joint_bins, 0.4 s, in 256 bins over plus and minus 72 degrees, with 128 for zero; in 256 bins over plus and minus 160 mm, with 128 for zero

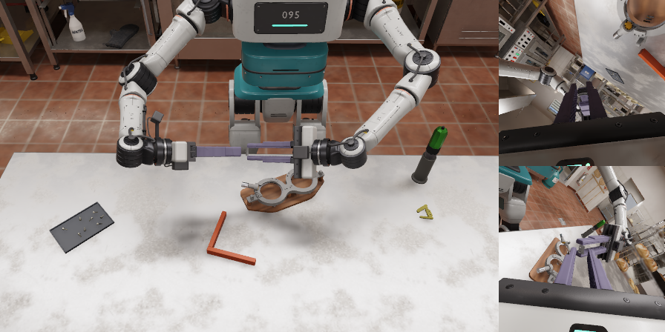R joints 56 41 -45 62 -47 97 -129, 495 -161 207, -25 93 -27, 65 37 66, 24. L joints 85 19 -105 66 -5 57 126, 481 -112 192, -29 -92 -27, 71 -1 -70, 20. Torso joints 318. Base. Camera 1245 -138 984, -67 2 -74, 2 100 0

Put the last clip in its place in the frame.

125 127 128 133 127 123 129 49 128 128 128 128 128 128 128 35 128 128 128 128
